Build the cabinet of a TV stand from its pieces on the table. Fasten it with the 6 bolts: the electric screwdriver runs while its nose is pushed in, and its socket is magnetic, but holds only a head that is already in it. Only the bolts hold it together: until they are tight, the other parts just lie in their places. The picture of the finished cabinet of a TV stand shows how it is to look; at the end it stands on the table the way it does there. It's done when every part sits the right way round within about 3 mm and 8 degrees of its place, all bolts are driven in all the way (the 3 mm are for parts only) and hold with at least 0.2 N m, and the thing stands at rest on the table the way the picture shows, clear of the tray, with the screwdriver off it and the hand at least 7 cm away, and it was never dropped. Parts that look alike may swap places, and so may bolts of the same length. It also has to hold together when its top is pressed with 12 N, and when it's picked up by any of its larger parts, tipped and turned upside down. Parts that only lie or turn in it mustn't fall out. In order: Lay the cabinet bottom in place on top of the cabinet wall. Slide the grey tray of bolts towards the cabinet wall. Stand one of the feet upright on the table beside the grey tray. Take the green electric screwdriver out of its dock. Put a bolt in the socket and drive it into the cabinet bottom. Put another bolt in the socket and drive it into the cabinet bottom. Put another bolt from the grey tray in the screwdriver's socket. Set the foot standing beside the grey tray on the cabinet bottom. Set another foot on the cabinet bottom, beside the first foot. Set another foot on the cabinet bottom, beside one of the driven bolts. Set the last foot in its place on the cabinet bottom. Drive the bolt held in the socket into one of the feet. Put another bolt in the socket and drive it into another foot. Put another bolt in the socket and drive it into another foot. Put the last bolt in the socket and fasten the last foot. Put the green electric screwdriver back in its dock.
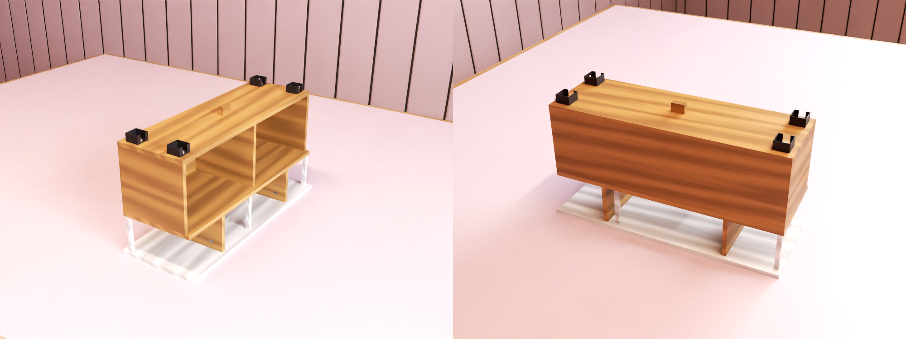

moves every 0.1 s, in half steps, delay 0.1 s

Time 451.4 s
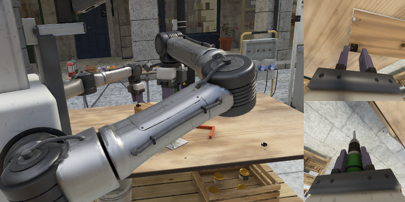C518 R513562448500600500554500584033e537532372 L473608592505600504565500424030e419562526

B506513473
B507517466
B508521458
B509525451
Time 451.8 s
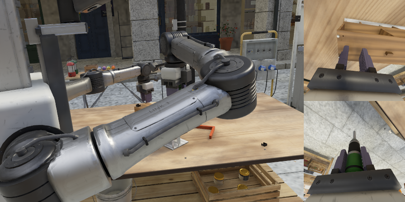C518 R517562446500600500560500580033e536532368 L488608593506600504559500419030e429562530

B509530445
B509534439
B509539433
B508543428
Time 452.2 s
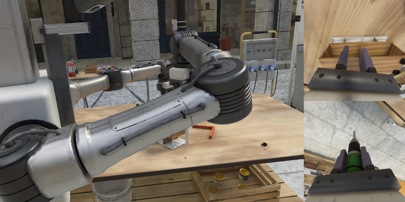C518 R524562443500600500572500570033e530532362 L518608591506600503546500411030e451562539

B507547424
B504550420
B501552418
B498554415
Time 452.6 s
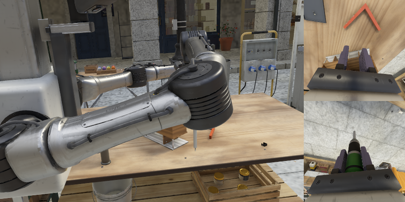C518 R530562437500600500585500553033e518532358 L556608584507600501525500403030e479562547

B495556414
B491556413
B487555413
B484554414
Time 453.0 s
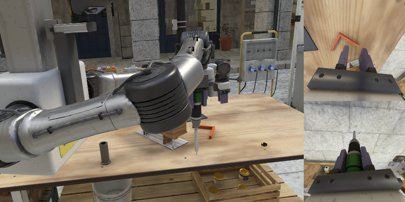C518 R529562431500600500595500530033e498532357 L591608567507600500501500400030e507562550

B482552415
B479548417
B477544420
B476540424
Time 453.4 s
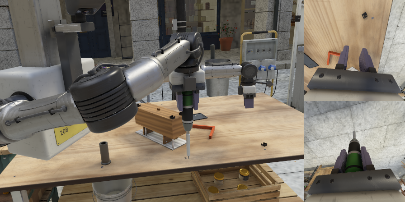C518 R521562425500600500600500505033e473532360 L615608541506600498476500403030e529562546

B476536429
B477531434
B478527439
B479523444
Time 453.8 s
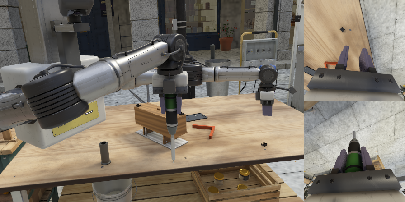C518 R509562421500600500599500484033e449532368 L625608515506600497456500410030e542562537

B480519451
B483515458
B486512466
B490509473
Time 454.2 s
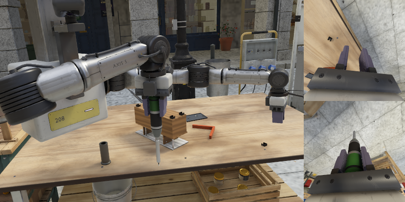C518 R498562418500600500595500470033e430532374 L626608494505600496443500418030e548562529

B493506481
B495503489
hold
hold
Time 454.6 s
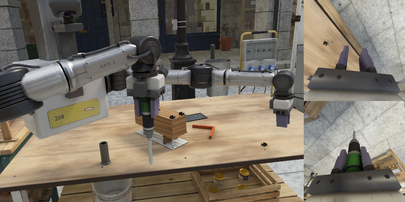C518 R493562417500600500593500464033e423532377 L625608485505600496439500421030e549562524

L503498500
hold
hold
hold
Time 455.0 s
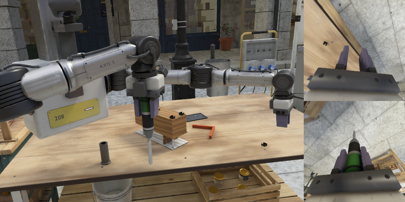C518 R493562417500600500593500464033e423532378 L626608485505600496439500421030e549562524

hold
hold
hold
hold
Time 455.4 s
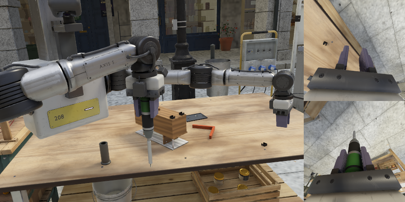C518 R493562417500600500593500464033e423532378 L625608485505600496439500421030e549562524

hold
hold
hold
L502504507499494499506
L503510523497484497500
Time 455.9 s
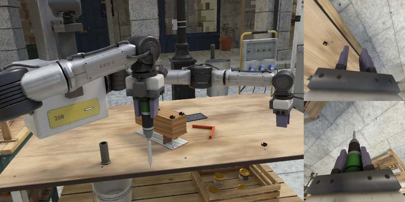C518 R493562417500600500593500464033e423532378 L625608485505600496439500421030e549562524

L507522548497468494500
L511532572496450490500
L515542589495438487497
L513548596495432487500
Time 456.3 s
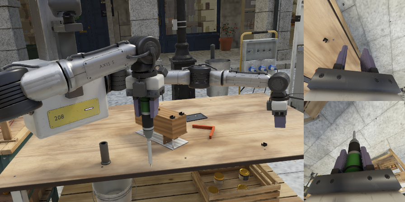C518 R493562417500600500593500464033e423532378 L627612494511599495457500410036e549564535

L513552596497432486500
L513554593498434484500
L513558590500436486500
L510568587501438487500
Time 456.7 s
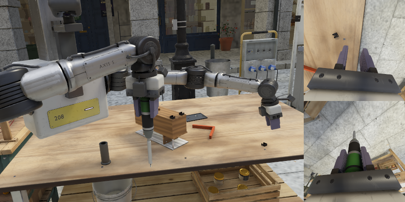C518 R493562417500600500593500464033e423532378 L630623514522598501505500400033e546568550

L509578578503446489500e493520513
L507586562503458491500
L505580541503472494500
L502562518
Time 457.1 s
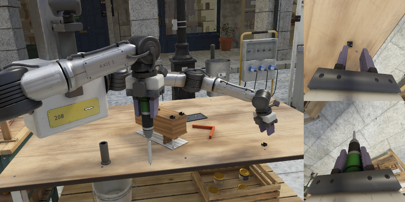C518 R493562417500600500593500464033e423531378 L632639531527596512542500409033e545572553

L502538504
L501516501500500500500
hold
hold
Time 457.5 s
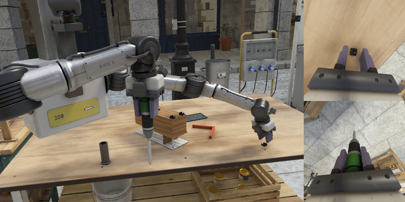C518 R493562417500600500593500464033e423531378 L632648533527595514547500412033e544577550

hold
hold
hold
hold
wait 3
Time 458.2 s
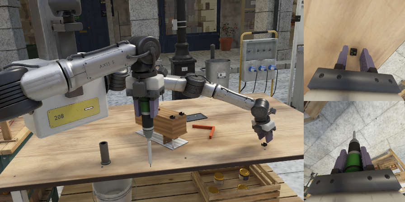C518 R493562417500600500593500464033e423531378 L632648533527595514547500412033e544577550

hold
hold
hold
hold
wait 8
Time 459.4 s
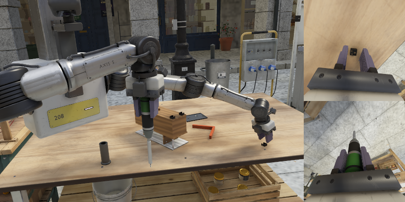C518 R493562417500600500593500464033e423531378 L632648533527595514547500412033e544577550

hold
hold
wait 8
L500502500500498500500
L501510501500494500500
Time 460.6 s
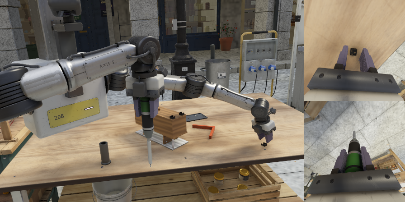C518 R493562417500600500593500464033e423531378 L632648533527595514547500412033e544577550

L503518503500492500500
L501522501500494500500
L501522501
L500518500
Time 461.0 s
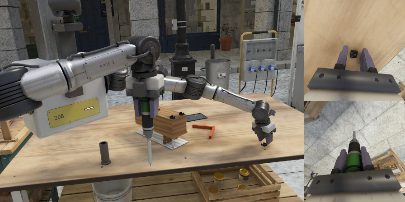C518 R493562417500600500593500464033e423531378 L632651534526595516551500414033e545579547

L501512499
hold
hold
L500500500500500500468
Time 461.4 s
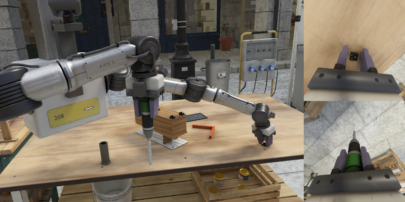C518 R493562417500600500593500464033e423531378 L632654534526595516551500414033e545581545

hold
hold
hold
hold
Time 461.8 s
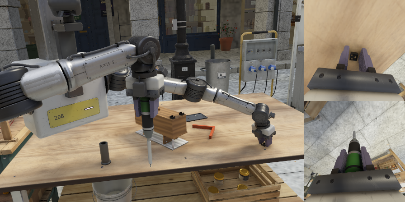C518 R493562417500600500593500464033e423531378 L632654534526595516551500414023e545581545

hold
hold
hold
hold
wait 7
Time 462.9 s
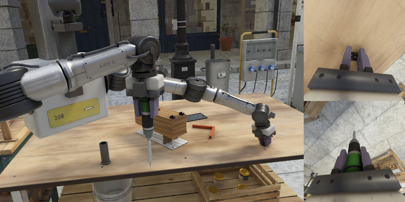C518 R493562417500600500593500464033e423531378 L632654534526595516551500414018e545581545

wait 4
L500494500
R501498499 L500478500
L500456500
R501498499 L500428500500502500500
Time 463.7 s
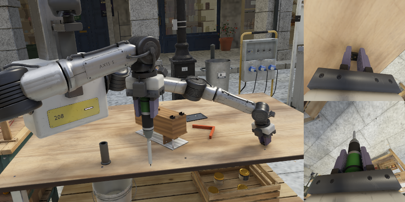C518 R493562417500600500593500464033e423531378 L632651534526595516551500414018e545580546

L500416500500504500500
L501428499500506500500
L500454497499506501500
L498478496
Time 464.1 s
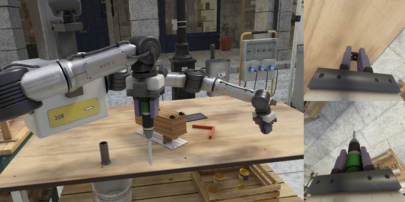C518 R493562417500600500593500464033e423531377 L632636534527595515548500412018e544572554

L500494497500502500500
hold
hold
hold
B501500501
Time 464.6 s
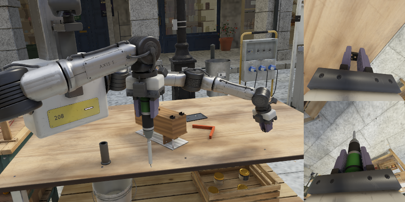C518 R493562417500600500593500464033e423531377 L632634533527595514547500412018e544571555

B504497508
L501498499 B510493520
B517488534
B523483545
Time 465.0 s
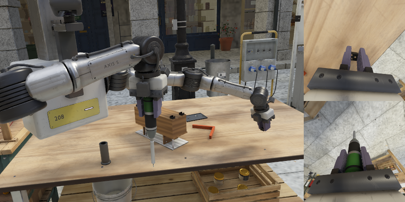C518 R496562417500600500595500468033e426531376 L631635539526595515551500414018e543571556

B527478556
B531474565
B533469572
B534464576
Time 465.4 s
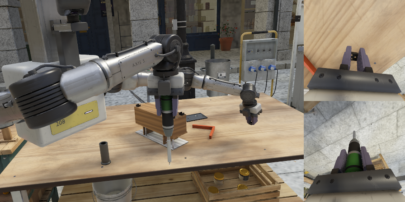C518 R509562418500600500599500484033e445531367 L621635561523595520564500423018e533571563

B534461579
B532460580
B529459579
B524460574
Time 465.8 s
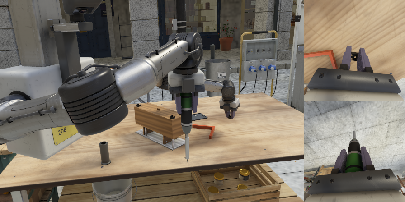C518 R523562422500600499600500507033e472531357 L599634586518595524580500440018e513571569

B520462568
B516466560
B512471551
B508478539
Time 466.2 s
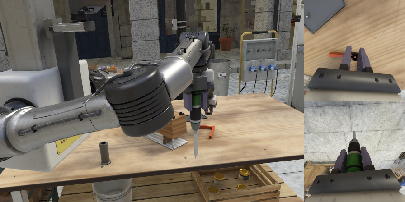C518 R529562427500600499597500526033e493531354 L573635602513595527590500456018e491571569

B505485527
B502492514
hold
hold
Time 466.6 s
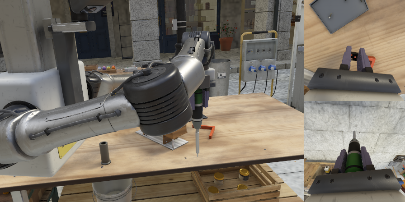C518 R530562429500600500594500533033e501531354 L562634607511595528593500463018e481571568

hold
hold
hold
hold
